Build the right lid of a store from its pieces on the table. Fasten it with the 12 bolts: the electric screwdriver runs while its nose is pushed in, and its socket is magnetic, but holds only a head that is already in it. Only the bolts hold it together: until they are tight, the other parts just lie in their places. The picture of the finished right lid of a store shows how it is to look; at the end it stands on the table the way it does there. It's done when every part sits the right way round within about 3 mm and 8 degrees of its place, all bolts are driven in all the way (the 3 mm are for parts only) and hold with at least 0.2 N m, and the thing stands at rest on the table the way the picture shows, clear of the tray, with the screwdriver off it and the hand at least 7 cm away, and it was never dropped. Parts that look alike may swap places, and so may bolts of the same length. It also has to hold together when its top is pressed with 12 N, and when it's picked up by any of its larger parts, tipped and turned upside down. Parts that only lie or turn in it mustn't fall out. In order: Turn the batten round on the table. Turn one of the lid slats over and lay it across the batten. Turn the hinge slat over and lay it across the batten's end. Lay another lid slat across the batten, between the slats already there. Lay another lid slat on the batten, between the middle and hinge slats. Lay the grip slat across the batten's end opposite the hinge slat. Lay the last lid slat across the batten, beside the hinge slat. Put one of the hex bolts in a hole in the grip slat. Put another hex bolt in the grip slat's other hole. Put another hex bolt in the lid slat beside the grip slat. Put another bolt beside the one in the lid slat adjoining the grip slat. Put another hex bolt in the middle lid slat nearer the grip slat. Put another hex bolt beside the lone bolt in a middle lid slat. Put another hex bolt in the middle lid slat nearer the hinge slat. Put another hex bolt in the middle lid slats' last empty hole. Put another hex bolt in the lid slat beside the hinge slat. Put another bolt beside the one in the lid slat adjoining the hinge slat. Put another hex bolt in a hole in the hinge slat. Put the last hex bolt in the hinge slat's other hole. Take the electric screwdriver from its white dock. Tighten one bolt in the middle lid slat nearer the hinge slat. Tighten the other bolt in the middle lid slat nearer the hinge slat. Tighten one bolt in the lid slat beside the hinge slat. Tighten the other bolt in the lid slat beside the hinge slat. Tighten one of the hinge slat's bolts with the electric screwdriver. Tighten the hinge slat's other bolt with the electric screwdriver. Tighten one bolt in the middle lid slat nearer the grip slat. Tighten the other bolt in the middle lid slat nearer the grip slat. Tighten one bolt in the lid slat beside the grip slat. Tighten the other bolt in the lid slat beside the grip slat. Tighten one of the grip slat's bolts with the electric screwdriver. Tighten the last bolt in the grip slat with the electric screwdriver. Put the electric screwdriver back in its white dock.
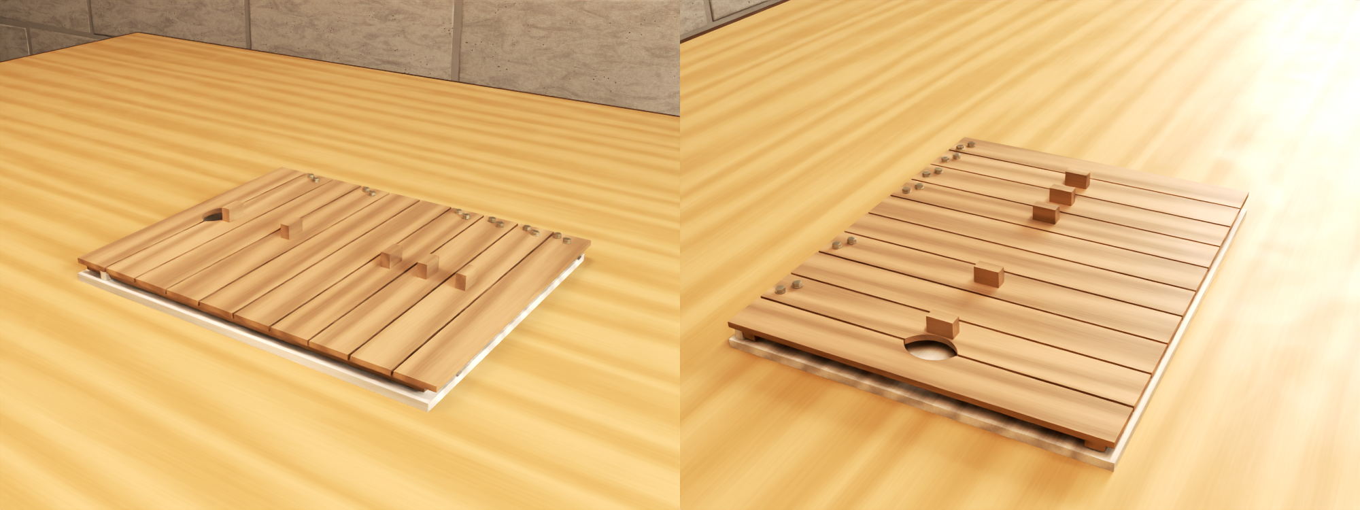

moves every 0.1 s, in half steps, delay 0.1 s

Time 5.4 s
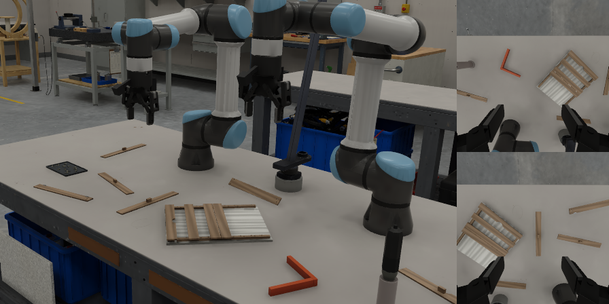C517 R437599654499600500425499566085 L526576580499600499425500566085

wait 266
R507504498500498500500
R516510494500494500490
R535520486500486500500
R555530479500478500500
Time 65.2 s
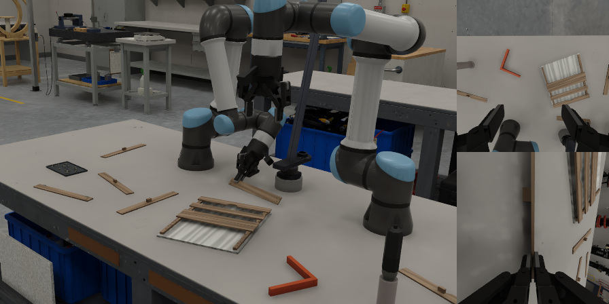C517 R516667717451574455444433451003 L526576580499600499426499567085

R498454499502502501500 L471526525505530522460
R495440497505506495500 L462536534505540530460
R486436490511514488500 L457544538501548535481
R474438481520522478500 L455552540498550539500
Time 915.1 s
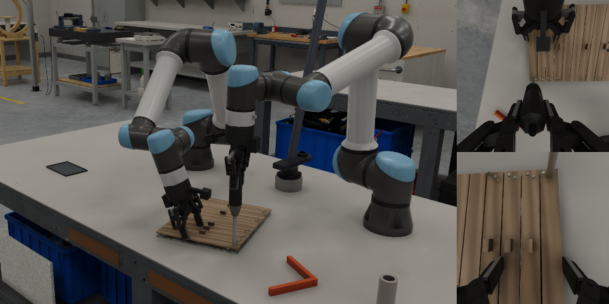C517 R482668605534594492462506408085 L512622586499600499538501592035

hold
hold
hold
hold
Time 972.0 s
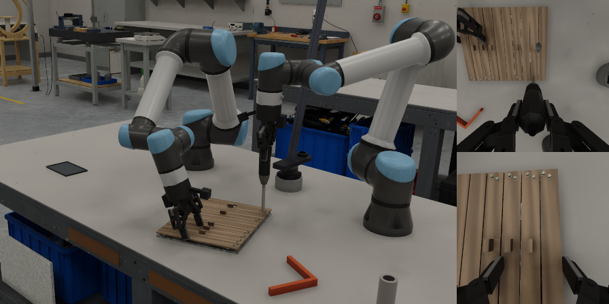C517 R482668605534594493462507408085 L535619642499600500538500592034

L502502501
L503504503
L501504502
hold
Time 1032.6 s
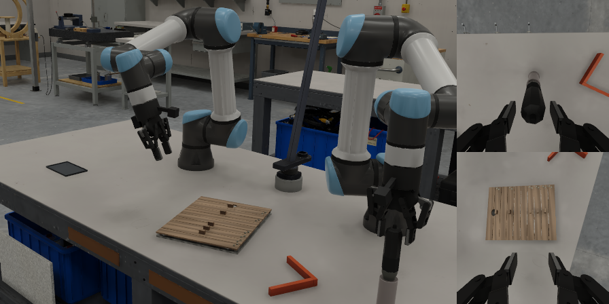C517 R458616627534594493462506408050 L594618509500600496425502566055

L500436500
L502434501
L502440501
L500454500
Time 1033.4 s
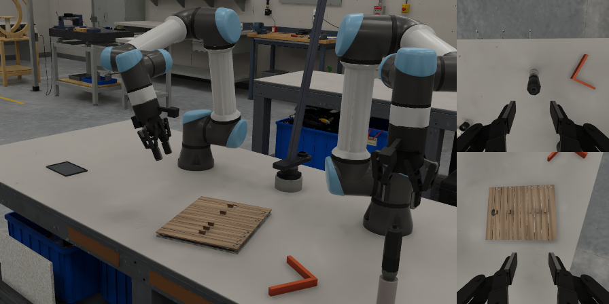C517 R458616627534594493462506408050 L594600509500600496425502566055

hold
hold
hold
hold
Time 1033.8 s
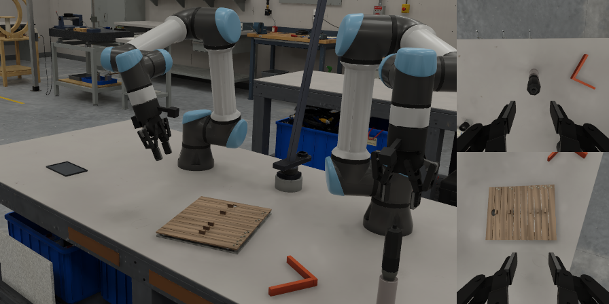C517 R458616627534594493462506408050 L594601509500600497425502566055

hold
hold
hold
hold
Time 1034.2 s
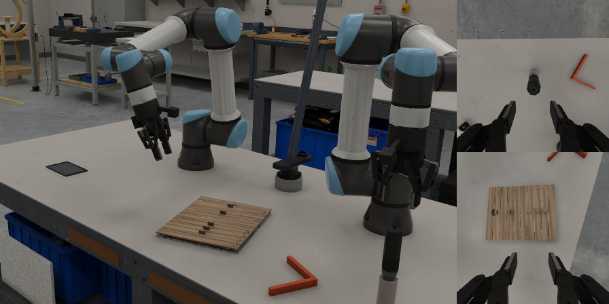C517 R458616627534594493462506408050 L594601509500600497425502566055

done
